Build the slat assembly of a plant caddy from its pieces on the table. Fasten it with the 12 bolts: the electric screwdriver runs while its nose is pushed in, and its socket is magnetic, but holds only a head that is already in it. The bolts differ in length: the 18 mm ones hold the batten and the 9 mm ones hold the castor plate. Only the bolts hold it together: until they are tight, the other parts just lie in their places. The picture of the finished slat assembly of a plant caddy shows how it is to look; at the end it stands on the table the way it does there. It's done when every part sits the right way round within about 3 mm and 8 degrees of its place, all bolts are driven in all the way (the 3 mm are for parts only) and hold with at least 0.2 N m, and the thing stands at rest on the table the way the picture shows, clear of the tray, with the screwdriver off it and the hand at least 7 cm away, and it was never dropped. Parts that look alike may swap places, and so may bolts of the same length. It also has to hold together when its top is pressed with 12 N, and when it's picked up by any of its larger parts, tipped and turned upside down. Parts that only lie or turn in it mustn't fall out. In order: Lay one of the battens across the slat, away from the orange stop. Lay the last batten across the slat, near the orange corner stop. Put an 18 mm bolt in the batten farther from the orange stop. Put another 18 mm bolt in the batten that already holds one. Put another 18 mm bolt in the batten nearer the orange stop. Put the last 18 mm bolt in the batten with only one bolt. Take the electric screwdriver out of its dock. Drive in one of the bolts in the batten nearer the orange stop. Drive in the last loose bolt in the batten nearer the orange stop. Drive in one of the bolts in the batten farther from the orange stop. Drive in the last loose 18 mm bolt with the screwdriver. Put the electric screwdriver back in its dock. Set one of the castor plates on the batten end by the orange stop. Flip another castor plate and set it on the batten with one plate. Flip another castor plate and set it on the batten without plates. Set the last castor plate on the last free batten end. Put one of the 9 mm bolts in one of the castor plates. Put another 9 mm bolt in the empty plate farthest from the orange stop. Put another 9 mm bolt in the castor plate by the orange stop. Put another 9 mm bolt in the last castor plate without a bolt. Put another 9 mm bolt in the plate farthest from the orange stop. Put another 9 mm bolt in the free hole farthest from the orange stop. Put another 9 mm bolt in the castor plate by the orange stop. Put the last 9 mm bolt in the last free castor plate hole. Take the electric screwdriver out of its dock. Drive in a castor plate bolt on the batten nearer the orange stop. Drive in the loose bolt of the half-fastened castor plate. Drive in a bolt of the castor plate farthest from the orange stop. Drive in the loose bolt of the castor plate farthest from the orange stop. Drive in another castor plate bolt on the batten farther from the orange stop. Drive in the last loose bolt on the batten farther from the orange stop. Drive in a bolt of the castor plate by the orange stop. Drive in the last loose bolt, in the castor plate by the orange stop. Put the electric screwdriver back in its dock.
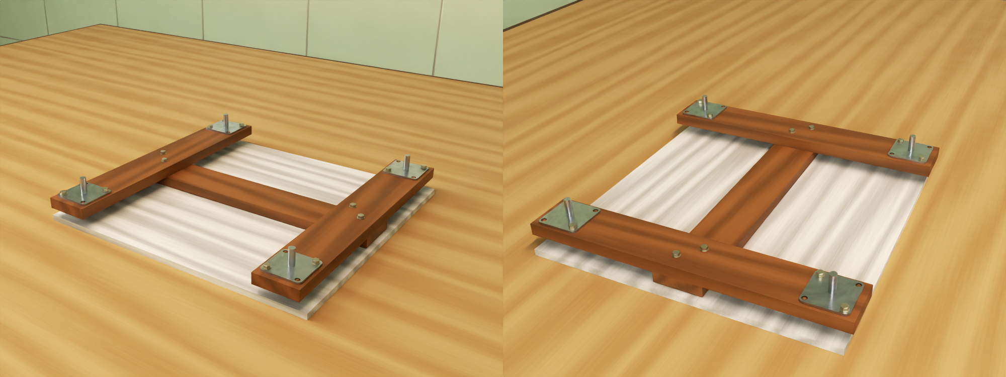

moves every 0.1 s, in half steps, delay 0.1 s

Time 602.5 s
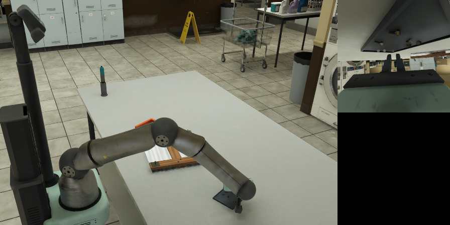C527 R571722525501553585400500502013e498636481

R502506499
R500506500
R500506500
R500506500
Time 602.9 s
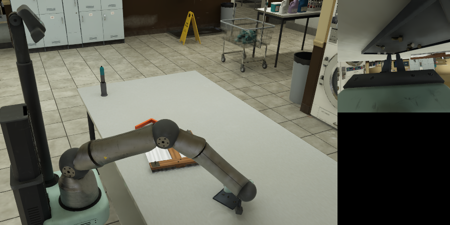C527 R571723525501553585400500501013e499637481

R502506499
R502504499
R502502499
R500502500
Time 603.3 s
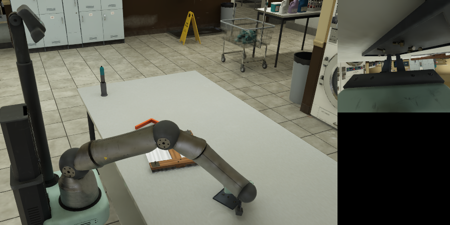C527 R571724525501553585400500501013e499638481

hold
R500500500
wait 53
R499498498
R499500498
R500502500500500500487
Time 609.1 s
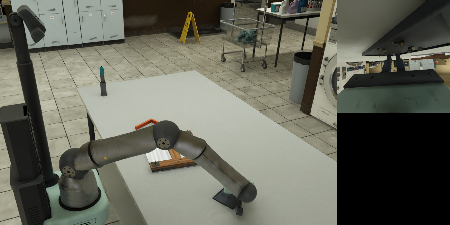C527 R571724525501553585400500501013e499638481

hold
hold
hold
R498492501499500498500
R498472505495500498500
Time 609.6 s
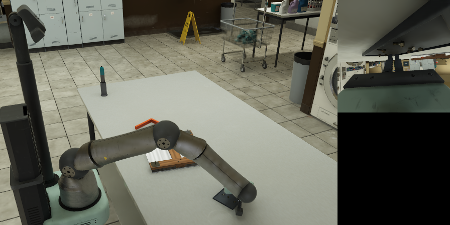C527 R571724525501553585400500501006e499637481

R495448512487498500500
R486428521470494500500
R475430534456492498500
R462458552443490499500
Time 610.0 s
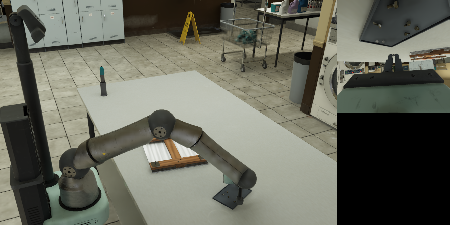C527 R569711528500566575400501499006e491622492

R456484562436490498500
R451496566434490494500
R451500565433488493500
R452502568433488493500
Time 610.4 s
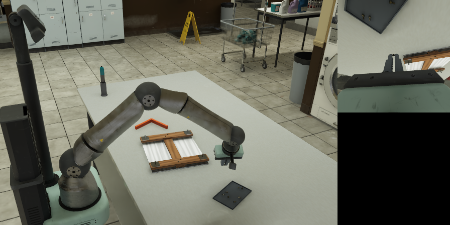C527 R560708540497591542400501492006e482613510

R452502571434490490500
R452502571434490490500
R452502568434488487500
R454502563439488487500
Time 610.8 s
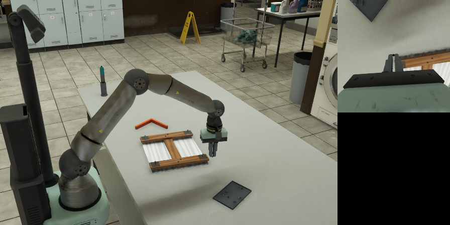C527 R548708557504599487402501482006e466613542

R455504556443490487500
R462516547451494490500
R470526538464494492500
R481534528474496493500
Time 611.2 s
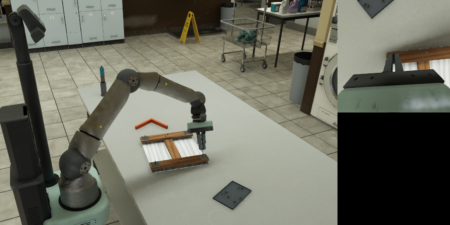C527 R539710569514586451403501474006e458624561

R487534518480498497500
R492528511488498499500
R497516506495498498500
R499506503
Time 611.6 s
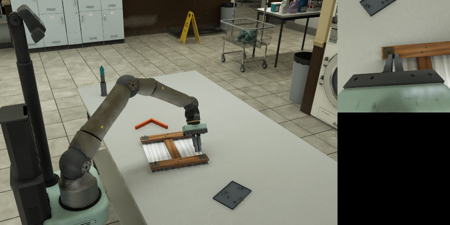C527 R536716573517579441404500472006e457631567

hold
hold
hold
hold
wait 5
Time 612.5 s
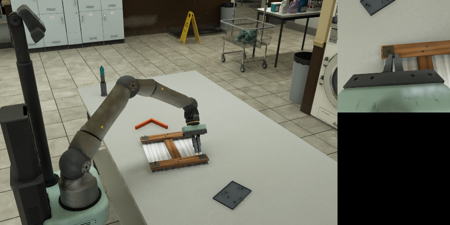C527 R536717573518579441404501472006e457631567

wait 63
R500502500
R504506498504498495500
R504510495507498492500
R503508496
R502506499
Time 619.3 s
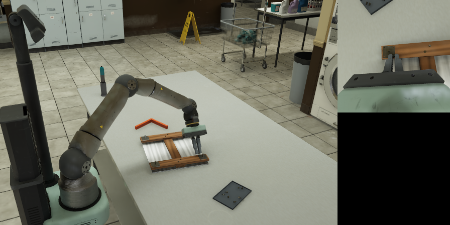C527 R537718572521580443404505471006e456629567

R500504500
R500504500
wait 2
R499502503
hold
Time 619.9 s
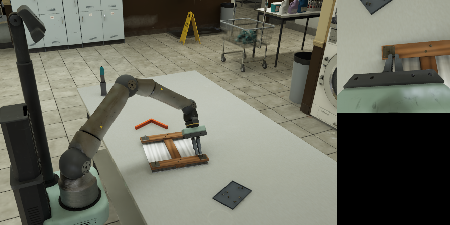C527 R537719572521579443404505471006e456630567

hold
R498502501
R499502503
R499502503
hold
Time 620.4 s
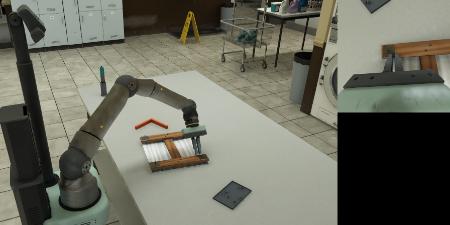C527 R537719573521580443404505471006e456630567

hold
R499500503
R499502503502500499500
R500502500513500502500
R500502500522500507500
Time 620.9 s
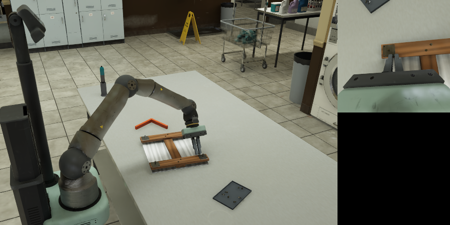C527 R537719573521580444404505472006e456630567

R500502500524500507500
R500502500526500507500
R499502498526500507500
R501502497522500507500
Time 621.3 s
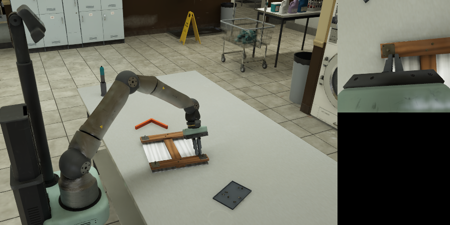C527 R537720573516592464404506473006e459621558

R501502497514500504500
R500504500505500502500
hold
hold
hold
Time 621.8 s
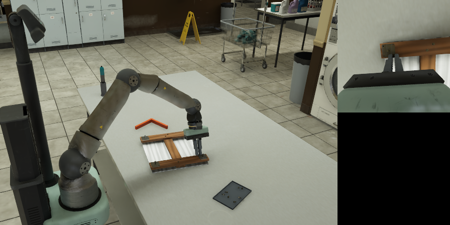C527 R537720573514594469404506473006e460619555

hold
hold
hold
Re488506515
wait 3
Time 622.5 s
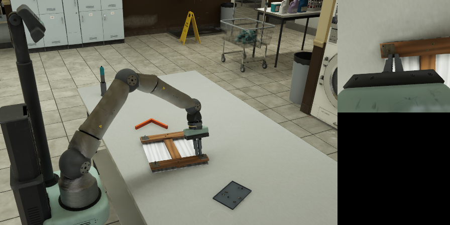C527 R537720573514594469404506473006e458620557

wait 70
R499504498501500502514
R499504498501500502506
hold
hold
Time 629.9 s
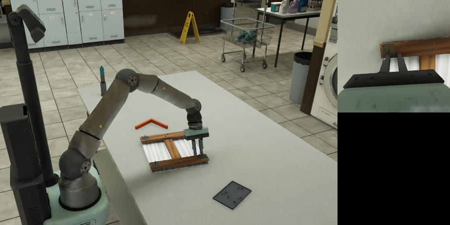C527 R537720572514594470404505473012e458620557

R503492496503500501500
R503470494506504503500
R508452480518510509503
R518450452536518513500
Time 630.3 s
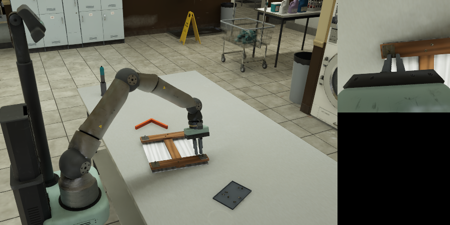C527 R537717572512595472403505474012e459618555

R530458425549526515505
R537476412553528510500
R539490407555528505505
R539494402555528501500
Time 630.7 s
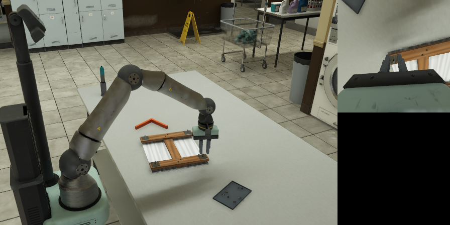C527 R544708555501600509400501495025e468606528

R541494399555528498505
R540496400554528496500
R538496401554528492505
R537498403553528490500
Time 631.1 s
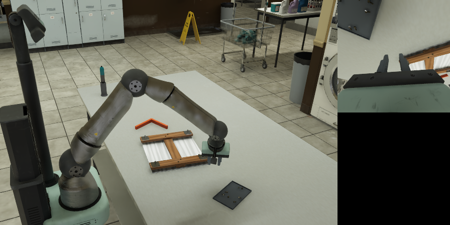C527 R553707533509588547402501518035e474604504

R535500407550526487505e527522411
R530510421541522487500
R526522439533518489500
R520532456525514491500
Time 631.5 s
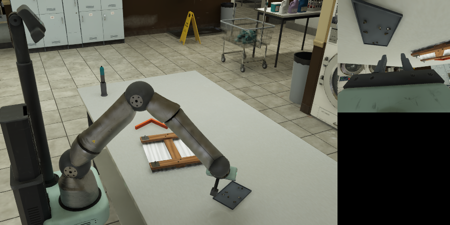C527 R559708515526567569406501534040e479608490

R513538468519510492500
R508542480512508493500
R506542486507506496500
R502532492504502498500
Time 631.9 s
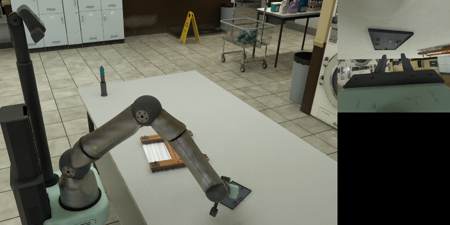C527 R562716507536555576409500542040e485616480

R502520495502502499500
R501508497502502499500
hold
hold
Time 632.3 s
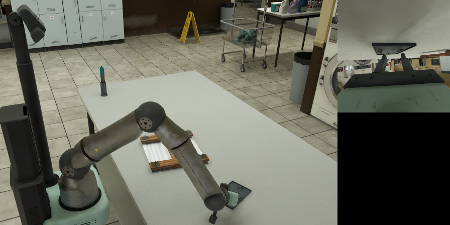C527 R563721506538552577410500544040e487620478

hold
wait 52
R500500500500500500473
hold
hold
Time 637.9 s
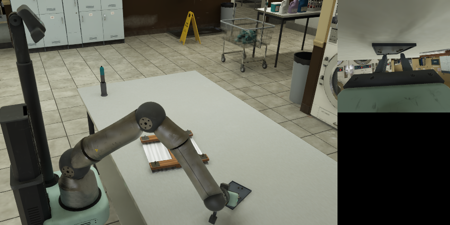C527 R563721506537552577410500544022e487620478

hold
hold
R500504500500504500500
R503506501499508503500
R503506501499506503500
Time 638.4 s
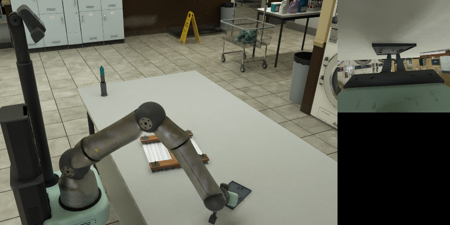C527 R563721506539553576411500546013e487619478

R500508500
R500508500
R500506500
R500506500
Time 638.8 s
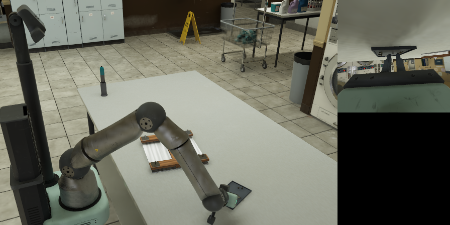C527 R563723506540553575412499547013e488620478

R500506500
hold
R500502500
hold
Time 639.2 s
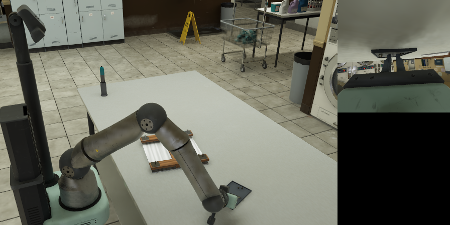C527 R563724506540553575412499547013e488621478

R502502499
R502504499
R500504500
R500500500
